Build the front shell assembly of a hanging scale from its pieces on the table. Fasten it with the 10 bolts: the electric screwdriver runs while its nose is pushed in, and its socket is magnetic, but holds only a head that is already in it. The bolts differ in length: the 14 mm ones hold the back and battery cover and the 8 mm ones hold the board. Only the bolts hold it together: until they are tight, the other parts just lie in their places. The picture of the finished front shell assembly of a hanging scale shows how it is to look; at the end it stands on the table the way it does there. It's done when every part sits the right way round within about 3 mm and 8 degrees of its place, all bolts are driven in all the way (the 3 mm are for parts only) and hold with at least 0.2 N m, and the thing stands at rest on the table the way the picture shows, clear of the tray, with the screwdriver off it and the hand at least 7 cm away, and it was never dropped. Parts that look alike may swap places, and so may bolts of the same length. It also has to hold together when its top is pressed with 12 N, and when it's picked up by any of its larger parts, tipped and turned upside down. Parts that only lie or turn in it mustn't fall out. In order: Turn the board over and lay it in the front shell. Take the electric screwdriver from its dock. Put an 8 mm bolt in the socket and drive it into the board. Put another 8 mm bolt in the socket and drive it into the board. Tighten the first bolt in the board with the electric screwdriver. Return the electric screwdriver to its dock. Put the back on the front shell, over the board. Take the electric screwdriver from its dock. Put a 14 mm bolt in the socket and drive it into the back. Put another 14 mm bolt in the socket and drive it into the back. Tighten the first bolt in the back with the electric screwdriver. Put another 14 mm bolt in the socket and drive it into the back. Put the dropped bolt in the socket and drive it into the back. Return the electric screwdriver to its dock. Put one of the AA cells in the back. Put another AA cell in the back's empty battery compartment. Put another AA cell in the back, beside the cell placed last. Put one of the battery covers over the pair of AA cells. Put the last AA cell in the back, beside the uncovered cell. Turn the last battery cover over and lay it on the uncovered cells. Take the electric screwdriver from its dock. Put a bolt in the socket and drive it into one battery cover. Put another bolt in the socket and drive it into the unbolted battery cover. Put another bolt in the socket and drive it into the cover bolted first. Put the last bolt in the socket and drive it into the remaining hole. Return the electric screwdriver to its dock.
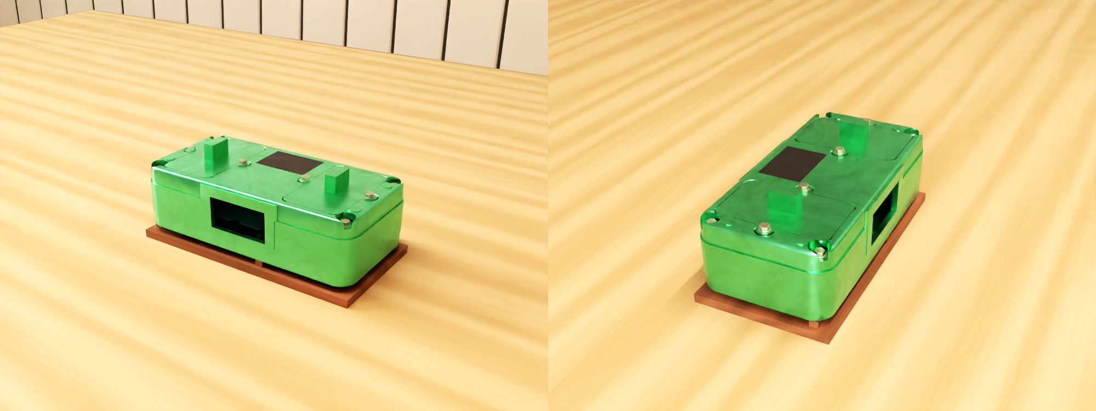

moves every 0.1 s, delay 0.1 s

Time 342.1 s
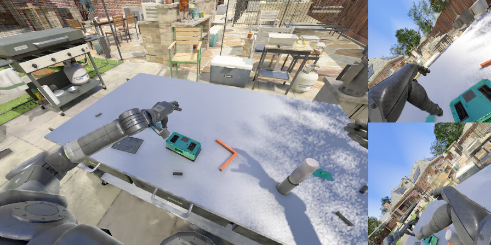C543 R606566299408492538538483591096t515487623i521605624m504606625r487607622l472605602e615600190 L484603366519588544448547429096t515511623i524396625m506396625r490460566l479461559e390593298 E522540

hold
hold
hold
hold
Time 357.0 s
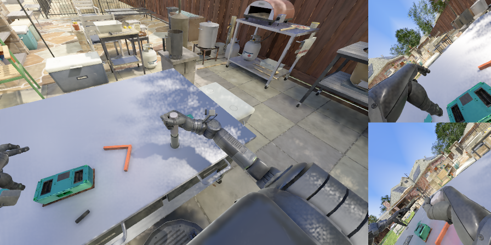C546 R480600343416494446448482584000t535564603i520536575m505536576r491530571l479528570e583620290 L379602298476588541527547416096t515511623i524396625m506396625r490460566l479461559e381592182 E468543

R498471497
R499464498
R500463499e514481517
R501464500
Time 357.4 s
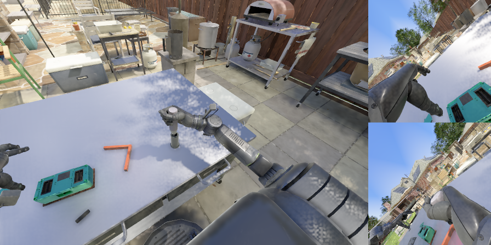C546 R480591342416492447448483584000t535564603i520536574m505536575r491530571l479528570e586616294 L379602298476588541527547416096t515511623i524396625m506396625r490460566l479461559e381592183 E468543

R501465500
R501471499
R500479499
R500488499
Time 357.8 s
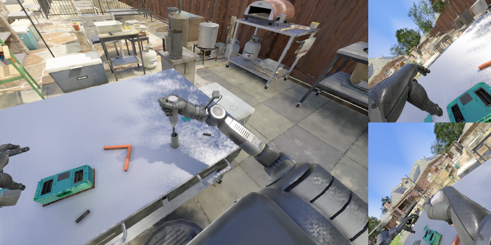C546 R480578342416492447448483584000t535564603i520536574m505536575r491530571l479528570e590609300 L379602298476588541527547416096t515511623i524396625m506396625r490460566l479461559e381592182 E468543

R500494500r498509475
Rt498511493
hold
hold
Rt499511493
